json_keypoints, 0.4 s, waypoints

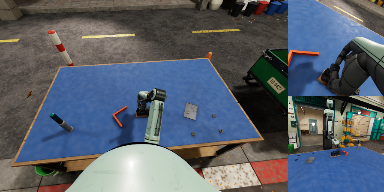R 594 -26 136, -12 26 -96, 98 16 -8, 11, tips 23 34 129, 24 75 130, 8 54 77, -14 51 68. Base. Camera 104 -7 890, 61 -6 -79, -10 -100 0
{"arm": {"points": [609.1, -57.4, 251.2, 579.0, -28.7, 137.6, 609.5, -23.7, 135.0], "thumb": [22.7, 34.3, 129.2], "index": [24.1, 74.9, 130.3], "middle": [8.2, 53.9, 76.8], "ring": [-13.6, 51.0, 68.5]}, "base": [0.0, 0.0, 0.000]}

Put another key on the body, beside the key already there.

{"arm": {"points": [612.5, -123.1, 224.0, 591.8, -93.2, 109.2, 611.7, -93.2, 107.4], "thumb": [22.2, 35.4, 127.2], "index": [24.7, 70.2, 129.1], "middle": [8.2, 53.9, 76.7], "ring": [-13.6, 50.5, 68.4]}}
